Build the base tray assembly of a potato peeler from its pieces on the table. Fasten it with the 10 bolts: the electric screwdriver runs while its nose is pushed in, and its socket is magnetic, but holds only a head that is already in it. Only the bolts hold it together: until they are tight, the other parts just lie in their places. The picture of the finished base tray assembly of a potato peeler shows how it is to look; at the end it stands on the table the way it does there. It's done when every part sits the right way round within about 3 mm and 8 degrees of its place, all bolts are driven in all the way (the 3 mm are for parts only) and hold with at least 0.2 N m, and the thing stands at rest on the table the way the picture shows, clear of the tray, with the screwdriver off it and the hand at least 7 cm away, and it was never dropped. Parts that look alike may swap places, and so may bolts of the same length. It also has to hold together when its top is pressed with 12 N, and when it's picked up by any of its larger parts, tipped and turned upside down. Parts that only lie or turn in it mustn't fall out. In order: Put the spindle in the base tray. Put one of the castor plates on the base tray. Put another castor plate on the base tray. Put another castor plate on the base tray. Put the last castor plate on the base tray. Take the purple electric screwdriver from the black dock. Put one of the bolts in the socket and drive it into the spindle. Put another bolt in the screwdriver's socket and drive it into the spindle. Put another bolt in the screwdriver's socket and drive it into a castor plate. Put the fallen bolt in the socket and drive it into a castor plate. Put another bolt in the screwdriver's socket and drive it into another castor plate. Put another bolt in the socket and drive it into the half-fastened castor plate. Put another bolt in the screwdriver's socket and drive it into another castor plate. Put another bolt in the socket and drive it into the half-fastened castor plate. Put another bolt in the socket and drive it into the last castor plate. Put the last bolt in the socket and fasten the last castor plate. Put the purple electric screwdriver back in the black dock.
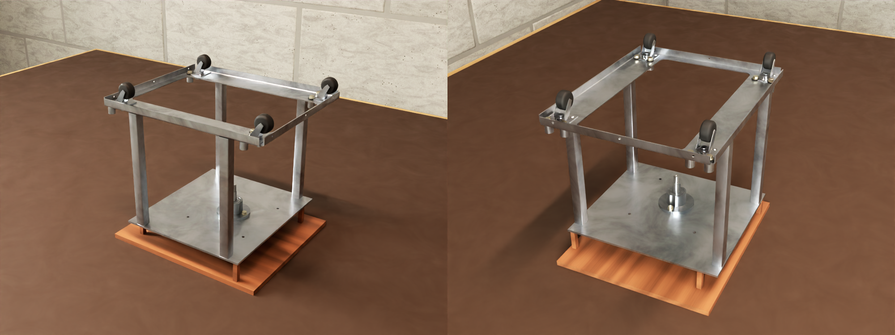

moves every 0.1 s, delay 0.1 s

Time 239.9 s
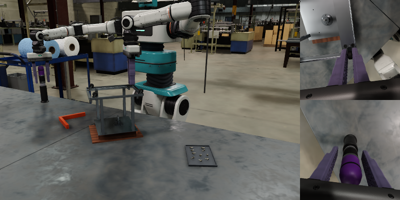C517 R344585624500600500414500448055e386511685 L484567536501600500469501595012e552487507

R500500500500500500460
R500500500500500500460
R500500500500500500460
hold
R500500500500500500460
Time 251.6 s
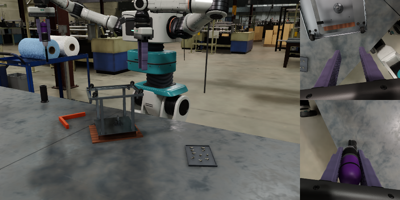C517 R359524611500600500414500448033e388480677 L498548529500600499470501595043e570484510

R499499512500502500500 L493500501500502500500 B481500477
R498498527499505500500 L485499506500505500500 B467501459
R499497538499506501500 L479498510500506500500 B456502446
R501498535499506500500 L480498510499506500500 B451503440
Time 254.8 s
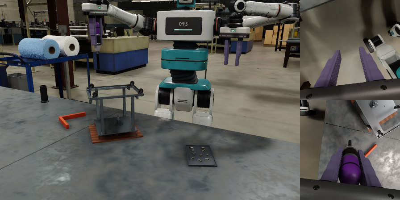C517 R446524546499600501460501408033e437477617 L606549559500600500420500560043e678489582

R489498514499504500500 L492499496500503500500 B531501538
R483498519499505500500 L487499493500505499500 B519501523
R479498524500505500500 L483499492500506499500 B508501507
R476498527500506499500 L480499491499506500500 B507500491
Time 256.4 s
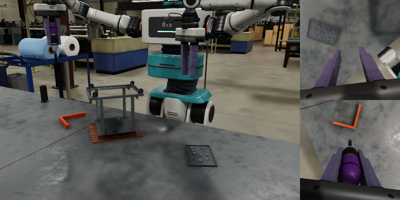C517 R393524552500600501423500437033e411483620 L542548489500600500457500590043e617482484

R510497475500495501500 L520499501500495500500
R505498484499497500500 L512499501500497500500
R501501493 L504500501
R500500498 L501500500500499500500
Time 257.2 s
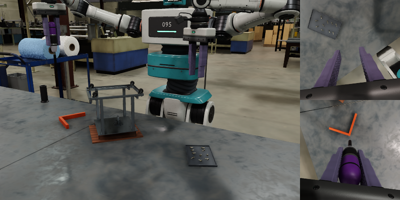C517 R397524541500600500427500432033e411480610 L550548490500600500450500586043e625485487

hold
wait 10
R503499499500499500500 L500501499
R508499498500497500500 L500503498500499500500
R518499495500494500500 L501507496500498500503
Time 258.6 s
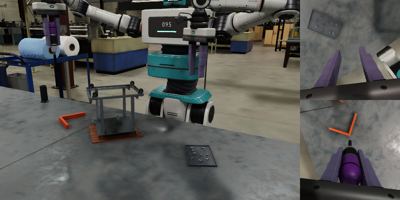C517 R398524540500600500428500431033e411480610 L550549489500600500450500586043e625485487

R531499491500490500500 L501512493500497500500
R541499489500487500500 L501517490500495500495
R546500489500485500500 L501522487501494500500
R548500488500484499500 L501525486501493499491
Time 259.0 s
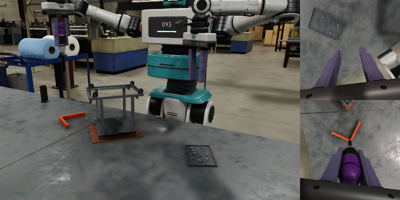C517 R412524536499600500440500420033e412479608 L550555486500600500444500583045e625488486

R548500487500483499500e505491485 L501527485500492499500
R548499487500483499500 L501527484500492500496
R549498487500484499500 L502527484500492500500
R549498487500484500500 L501527485500492500496
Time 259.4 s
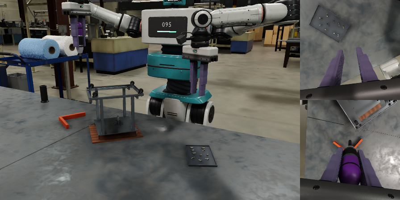C517 R434524531499600500463500407033e415476600 L551567479501600502435499576030e624493485

R547500486500483500500 L501527485500492500500e496506497
R546501486500483499500 L502527484500492500496
R548501487500484499500e514491473 L502528483500493499500
R548500487500484499500 L502529483500493499496
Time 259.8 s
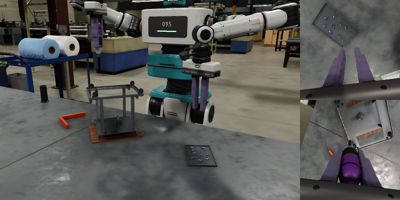C517 R452524526499600500485500401033e418473590 L551578473502600503427499568022e622495484

R548500486500484499500 L502528484500492500500
R548500486500484500500 L502527484500492500496
R548500487499484500500e523492471 L501527483500492500500
R548500487499484499500 L501526484500492500497
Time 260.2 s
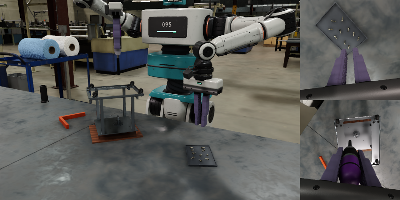C517 R477525519499600501513501401033e430468573 L552592465503600504418500558014e618502481

R547500487500484499500 L501524485499493500500
R546501486500483500500 L501521488499495500500
R546500485499483500500e532497473 L501517493500497500500
R545500486499484499500 L501514496500498500500
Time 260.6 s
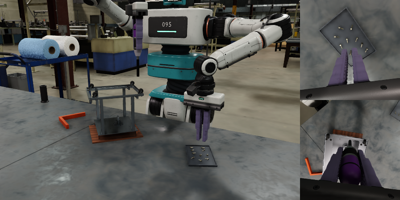C517 R495525514499600501535501406033e440468563 L553602459503600504414500550011e615505480

R544500489500485499500 L500513498
R537502491500488500500 L500512499499500500503
R527503493499491500500 L500509500
R515504496499495499500 L500506500
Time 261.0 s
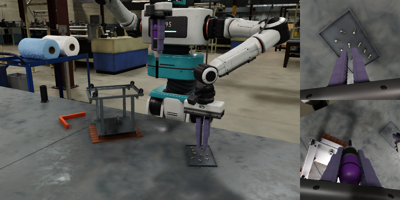C517 R514526509499600501555501416033e454468553 L553608458503600504413500549011e614508479

R506505499 L499504500
R501504501 L499503500500500500496
R500503501 L500502500
hold
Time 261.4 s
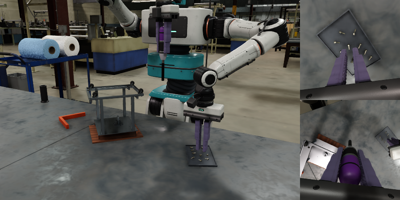C517 R519529508500600500558500419033e457469551 L553610458503600504413500549014e613509479

L500501500500500500506
R500499500
hold
hold
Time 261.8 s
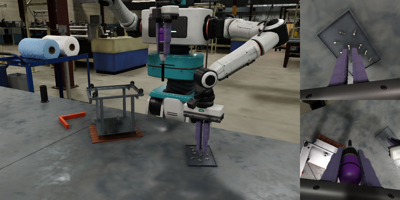C517 R519529508500600500558500419033e457469551 L553610458503600504413500549010e613509479

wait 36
L501502500
L502505500e498499499
Re502497501 L502507500
L500506501
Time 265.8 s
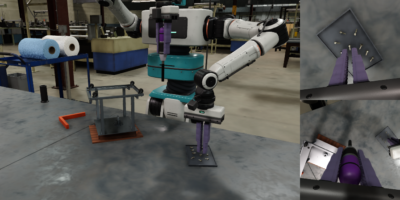C517 R519529508500600500558500419033e457470551 L553612458503600504413501549010e613509479

L499506500
L500506500
L500503500
L500501500
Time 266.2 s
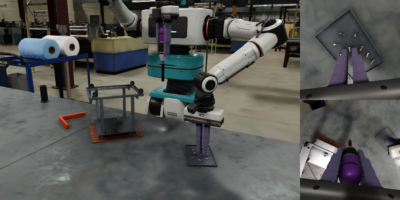C517 R519529508500600500558500419033e457469551 L553614458503600504413500549010e611509479

L500501500500500500490
hold
hold
hold
hold
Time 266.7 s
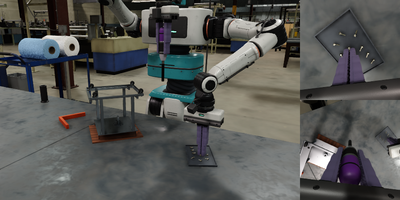C517 R519529508500600500558500419033e457469551 L553614458503600504413500549002e611509479

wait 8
L500498500
L500493501
L499485501501500501500
L498478503501502502500
L496476507503507504500
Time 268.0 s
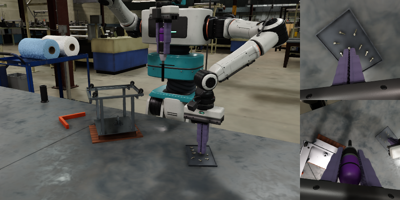C517 R519529508500600500558500419033e457469551 L553611458502600505413500549002e613508479

L492481512505513508500
L487484518508519513500
L484482525510525518500
L482479530510528523500
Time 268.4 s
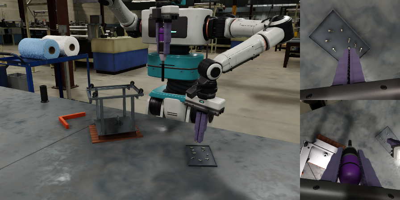C517 R519529508500600500558500419033e457469551 L549602463492599513425486564002e619506481

L480476533509530526500
L478475534507531528500
L478475535505529530500
L478474535504527532500
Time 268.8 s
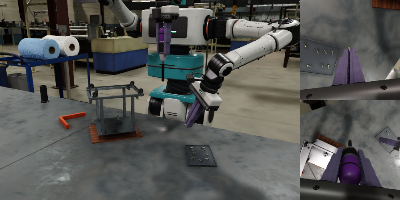C517 R519529508500600500558500419033e457469551 L540592477466588534471456585002e627509485

L478473533502526534500
L478473532499523536500
L478472534497520538500
L480472533496517537500
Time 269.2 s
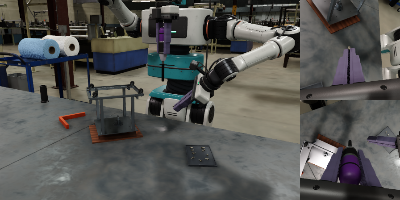C517 R519529508500600500558500419033e457469551 L530580492444563554530455584002e631515489

L483475529496514534500
L486479524496511529500e499511502
L490484518497507522500
L494490512498505516500
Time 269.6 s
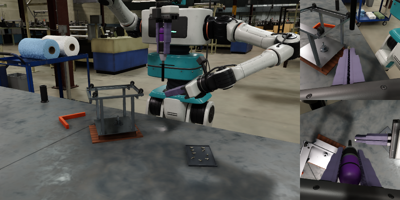C517 R519529508500600500558500419033e457468551 L522569505432535564563485576002e633521491

L497494507498503510500
L498496503499502505500
L499498502500501503500
hold
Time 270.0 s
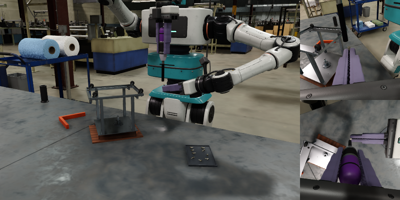C517 R519529508500600500558500419033e457468551 L520565508430524567569498572002e632524491

L500500501
hold
hold
hold
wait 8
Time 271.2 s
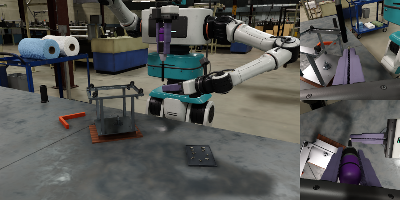C517 R519529508500600500558500419033e457468551 L520565509430524567569499572002e632524491

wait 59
R501500501
R503504502
R504506502
R502505502500499500500
R501504501
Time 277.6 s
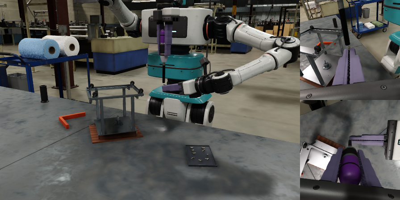C517 R520531509500600500559500419033e457469551 L520565509430524567569499572002e632524491

R501504501
R501503501500508500500
R500501500500525500500
R500500500501537500500
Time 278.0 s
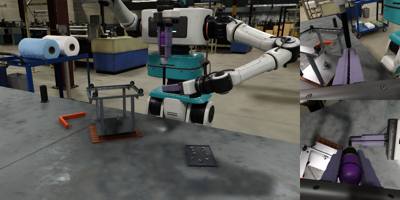C517 R520533509500600499550499414033e457469550 L520566509430524567569499572002e632524491

R500499500501540500500
R500499500500540500500
R500500501500540500500e505487507
R500500501500541500500
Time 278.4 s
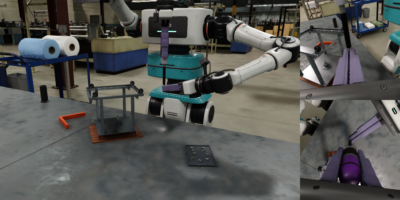C517 R520533509500600500491500400033e458466552 L520565509430524567569499572001e632524491

R500499500500541500500
R500498500500533500500
R500497500500516500500
L500500500
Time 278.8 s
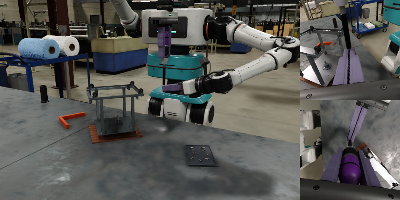C517 R520533509500600500441500419033e460460555 L520565509430523567569499572002e632524491

hold
hold
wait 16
L500501500500500500514
L500501500500500500508
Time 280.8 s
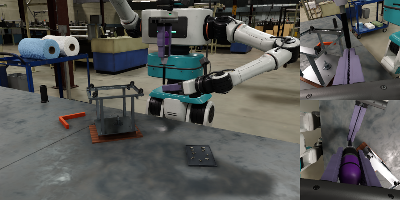C517 R520532509500600500441500419033e460460555 L520565509430523567569499572001e632524491

hold
hold
hold
hold
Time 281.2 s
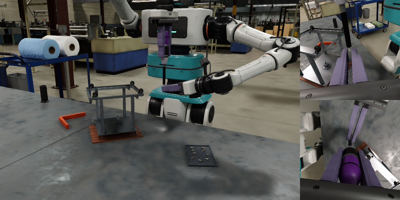C517 R520532509500600500441500419033e460460555 L520565509430523567569499572009e632524491

R500496500 L501500499
R500490500 L505500496
R495488500 L509502492498501500500
R488490501 L512505488496501500500
R476494501 L512508486491502501500
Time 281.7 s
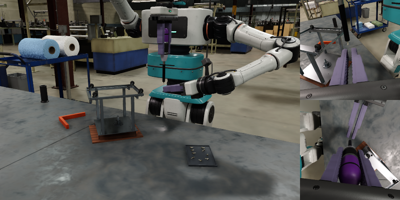C517 R518529509500600500441500419033e459459557 L523566506430525567570501572009e633523492

R463497502 L511512487485505502500
R455498502e470501517 L510515485479507502500
R451499502 L511519482473509502500
R450499502 L514521479469511502500
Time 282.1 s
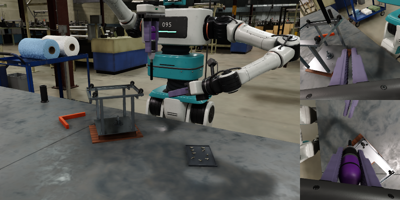C517 R504528509500600500441500419033e449460562 L527571501434537565574517565009e634522492

R450499502 L515522476467514501500
R451499502 L516522475467516500500e499490497
R453498502 L517522475468518499500
R458501502 L518522475470520498500
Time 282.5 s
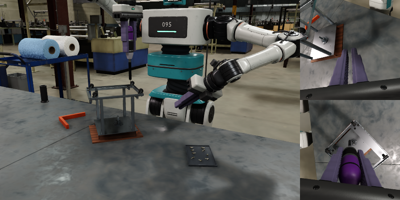C517 R482528510501600500441500419033e436464570 L534580490445565552584544533009e634518491

R468507501 L518522475471521497500
R480517500e491506506 L518522475473523495500
R492527500 L517522474474524493500
R498533501 L517521474475525491500
